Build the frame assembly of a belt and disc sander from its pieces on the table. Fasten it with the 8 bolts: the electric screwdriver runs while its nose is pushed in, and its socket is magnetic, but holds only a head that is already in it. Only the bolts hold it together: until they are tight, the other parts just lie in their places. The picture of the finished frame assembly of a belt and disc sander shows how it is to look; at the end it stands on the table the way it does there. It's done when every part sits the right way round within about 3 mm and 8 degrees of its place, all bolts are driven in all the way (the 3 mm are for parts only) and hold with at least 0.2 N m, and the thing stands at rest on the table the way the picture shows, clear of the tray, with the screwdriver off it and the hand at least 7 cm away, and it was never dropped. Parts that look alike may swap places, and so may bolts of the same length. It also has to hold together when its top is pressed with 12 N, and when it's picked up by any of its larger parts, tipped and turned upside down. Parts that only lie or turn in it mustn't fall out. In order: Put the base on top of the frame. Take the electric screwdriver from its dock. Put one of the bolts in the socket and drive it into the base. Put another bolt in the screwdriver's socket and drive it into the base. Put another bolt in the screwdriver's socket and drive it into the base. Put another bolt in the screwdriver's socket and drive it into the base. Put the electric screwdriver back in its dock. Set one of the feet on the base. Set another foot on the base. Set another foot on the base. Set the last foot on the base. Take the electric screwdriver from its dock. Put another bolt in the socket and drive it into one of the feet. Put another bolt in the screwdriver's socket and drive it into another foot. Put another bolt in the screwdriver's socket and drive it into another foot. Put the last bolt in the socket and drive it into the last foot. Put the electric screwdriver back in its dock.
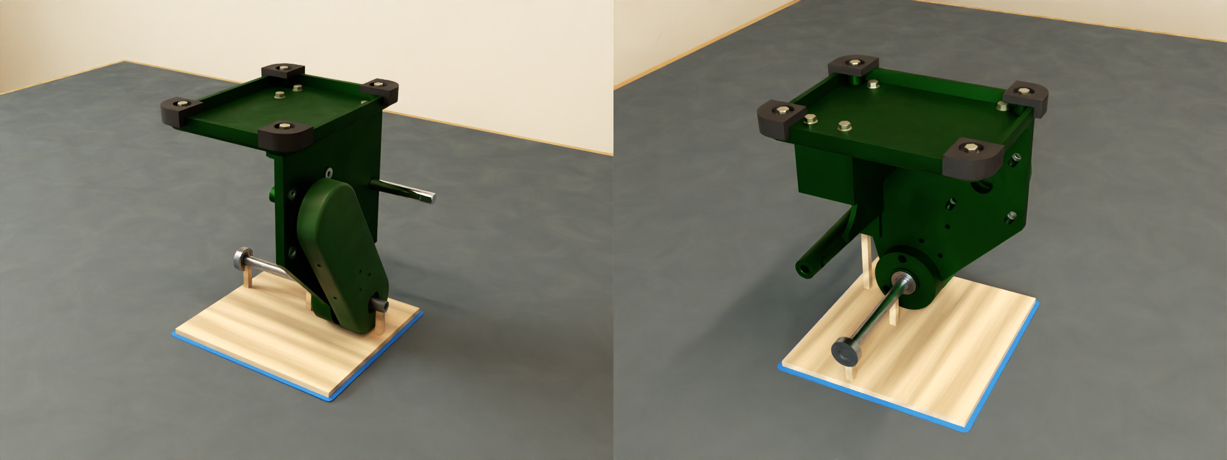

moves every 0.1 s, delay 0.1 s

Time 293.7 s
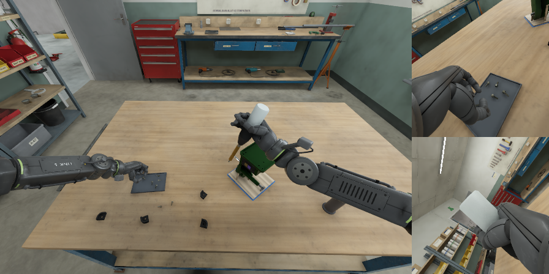C544 R525568339405475517518497598000t515544598i517547604m504536600r489542603l476561592e620576261 L429655348521597489454499411005t515473591i515448591m505464562r492466555l482467550e389562284

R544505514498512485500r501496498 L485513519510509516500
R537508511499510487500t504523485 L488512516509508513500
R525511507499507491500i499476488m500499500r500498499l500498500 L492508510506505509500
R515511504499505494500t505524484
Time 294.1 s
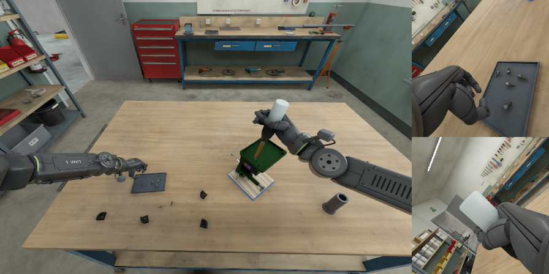C544 R539571344405492530531495595000t514544598i517547605m504536600r490539602l477559592e624569255 L424660355503600498445500417005t515473591i515448591m505464562r492466555l482467550e392565288

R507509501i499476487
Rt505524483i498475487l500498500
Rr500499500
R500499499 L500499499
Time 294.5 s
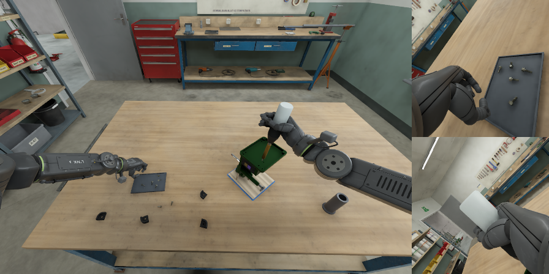C544 R542574345406495533534495594000t514544598i518547605m504536600r490539601l476558592e624568254 L423661356500600500444500417005t515473591i515448591m505464562r492466555l482467550e393565288

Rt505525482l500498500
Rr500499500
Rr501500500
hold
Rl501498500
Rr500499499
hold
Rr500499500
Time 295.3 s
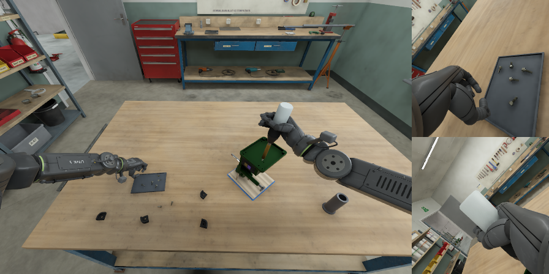C544 R542574345406495533534495594000t514544598i518546605m504536600r490540602l476555592e624568254 L423661356500600500444500417005t515473591i515448591m505464562r492466555l482467550e393565288

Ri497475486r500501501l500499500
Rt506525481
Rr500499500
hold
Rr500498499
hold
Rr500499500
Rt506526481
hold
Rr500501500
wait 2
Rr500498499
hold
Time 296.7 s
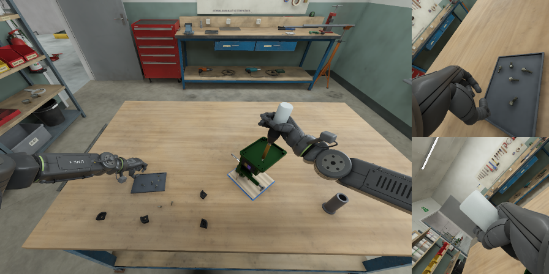C544 R542574345406495533534495594000t514544598i518546605m504536600r489541602l476555592e624568254 L423661356500600500444500417005t515473591i515448591m505464562r492466555l482467550e393565288

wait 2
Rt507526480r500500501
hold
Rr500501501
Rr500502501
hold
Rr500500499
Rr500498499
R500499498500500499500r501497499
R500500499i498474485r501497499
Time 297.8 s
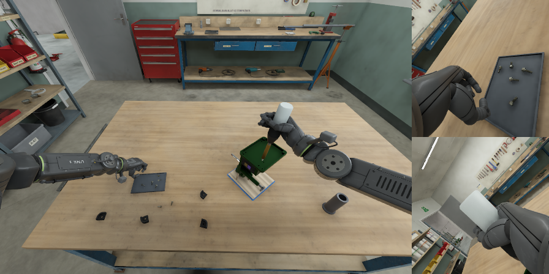C544 R542574345406495533534495594000t515544598i518546605m504536600r489541603l476555592e624568254 L423661356500600500444500417005t515473591i515448591m505464562r492466555l482467550e393565288

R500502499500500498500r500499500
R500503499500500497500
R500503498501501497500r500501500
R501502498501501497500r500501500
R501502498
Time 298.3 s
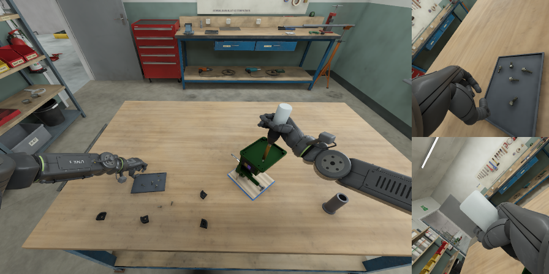C544 R542575345406497534534493594000t514544598i517547605m504536600r489542603l476555592e624569254 L423661356500600500444500417005t515473591i515448591m505464562r492466555l482467550e393565288

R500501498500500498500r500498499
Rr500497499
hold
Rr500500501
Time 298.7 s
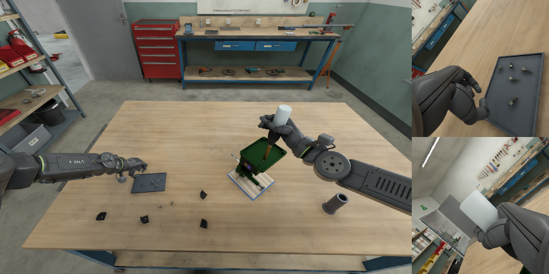C544 R542576345406499534534493594000t514544598i517547605m504536600r489540603l476555592e624569254 L423661356500600500444500417005t515473591i515448591m505464562r492466555l482467550e393565288

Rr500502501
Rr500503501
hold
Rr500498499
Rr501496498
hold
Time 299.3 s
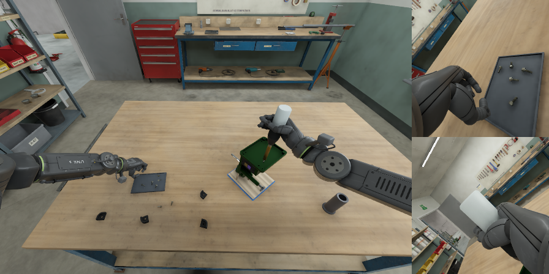C544 R542576345406499534534493594000t514544598i517547605m504536600r489542603l476555592e624568254 L423661356500600500444500417005t515473591i515448591m505464562r492466555l482467550e393565288

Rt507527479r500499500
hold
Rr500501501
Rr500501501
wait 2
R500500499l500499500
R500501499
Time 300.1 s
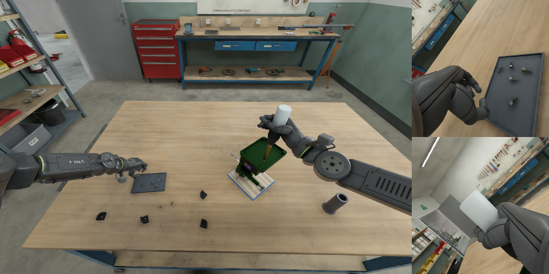C544 R542576345406499534534493594000t514544598i517547605m504536600r489543604l476555592e624569254 L423661356500600500444500417005t515473591i515448591m505464562r492466555l482467550e393565288

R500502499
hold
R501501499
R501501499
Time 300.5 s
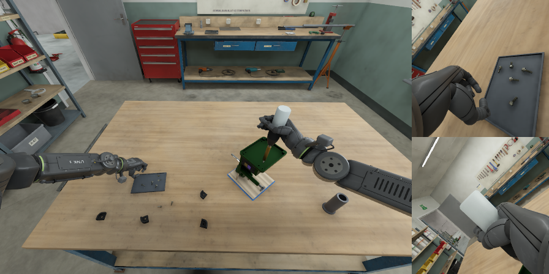C544 R542577345406499534534493594000t514544598i517547605m504536600r489543604l476555592e624569254 L423661356500600500444500417005t515473591i515448591m505464562r492466555l482467550e393565288

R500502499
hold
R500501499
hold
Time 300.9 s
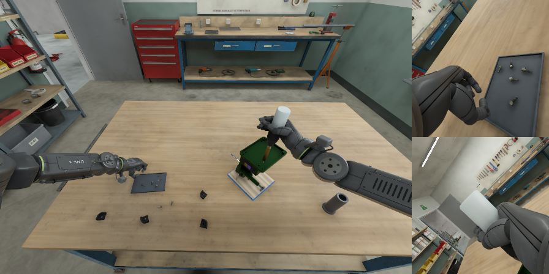C544 R542578345406498534534493594000t514544598i517547605m504536600r489543604l476555592e624569255 L423661356500600500444500417005t515473591i515448591m505464562r492466555l482467550e393565288

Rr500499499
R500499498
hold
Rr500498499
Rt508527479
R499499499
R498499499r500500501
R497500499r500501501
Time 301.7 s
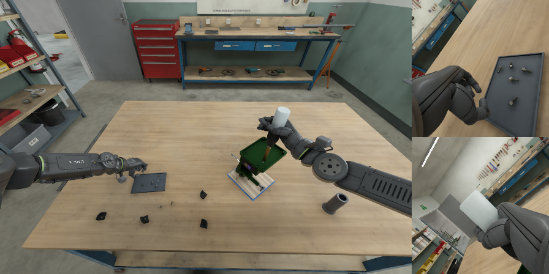C544 R541578345406499534534493594000t514544598i517547605m504536600r489541603l476555592e624570255 L423661356500600500444500417005t515473591i515448591m505464562r492466555l482467550e393565288

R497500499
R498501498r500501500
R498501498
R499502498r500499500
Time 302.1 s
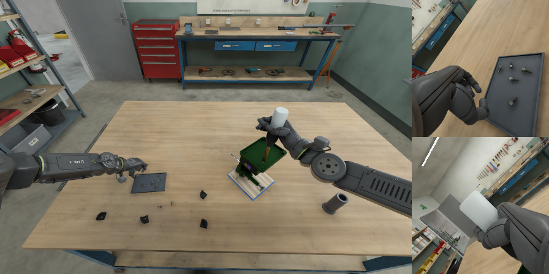C544 R541579345406499534534492594000t514544598i517547605m504536600r489543604l476555592e623570255 L423661356500600500444500417005t515473591i515448591m505464562r492466555l482467550e393565288

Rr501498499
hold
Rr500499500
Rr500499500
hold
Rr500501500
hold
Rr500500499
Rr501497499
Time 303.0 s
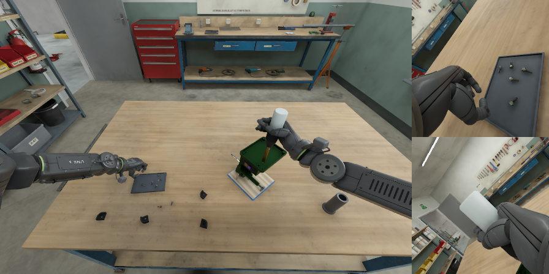C544 R541579345406499534534492594000t514544598i517547605m504536600r489542603l476555592e623570255 L423661356500600500444500417005t515473591i515448591m505464562r492466555l482467550e393565288

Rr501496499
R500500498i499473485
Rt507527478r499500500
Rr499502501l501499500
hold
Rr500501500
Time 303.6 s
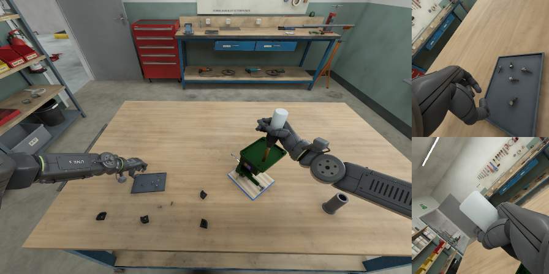C544 R541579345406499534534492594000t514544598i517547605m504536600r489543604l476556592e623570255 L423661356500600500444500417005t515473591i515448591m505464562r492466555l482467550e393565288

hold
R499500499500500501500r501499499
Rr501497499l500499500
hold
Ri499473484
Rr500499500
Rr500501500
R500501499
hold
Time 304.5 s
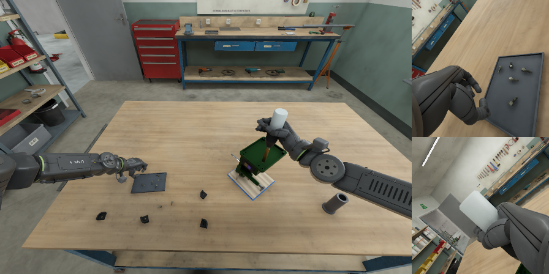C544 R541580345406499534534492594000t514544598i517547605m504536600r489542603l476556592e623570255 L423661356500600500444500417005t515473591i515448591m505464562r492466555l482467550e393565288

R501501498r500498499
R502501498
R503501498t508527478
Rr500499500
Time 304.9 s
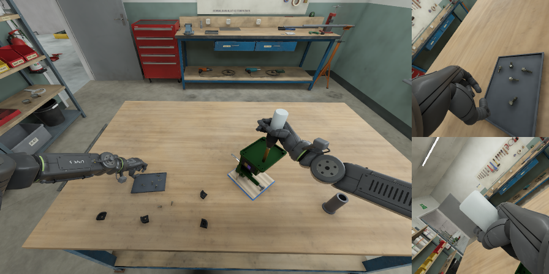C543 R541580345406499534534492594000t514544598i517547605m504536600r489541603l476556592e624570255 L423661356501600500444500417005t515473591i515448591m505464562r492466555l482467550e393565288

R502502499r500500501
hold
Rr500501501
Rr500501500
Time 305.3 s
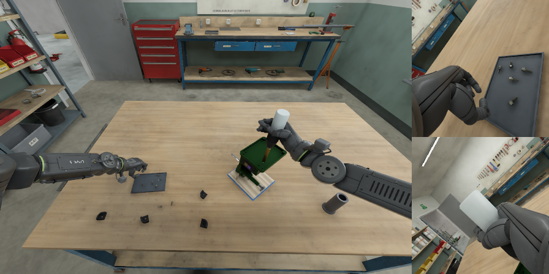C543 R542580345406499534534492594000t515544598i517547605m504536600r489542604l476556592e624570255 L423661356501600500444500417005t515473591i515448591m505464562r492466555l482467550e393565288

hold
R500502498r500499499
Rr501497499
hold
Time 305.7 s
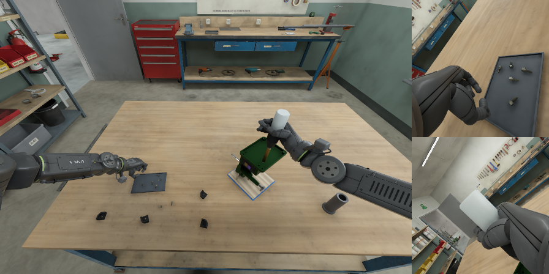C543 R542580345406499534534492594000t515544598i517547605m504536600r489543604l476556592e624571255 L423661356501600500444500417005t515473591i515448591m505464562r492466555l482467550e393565288

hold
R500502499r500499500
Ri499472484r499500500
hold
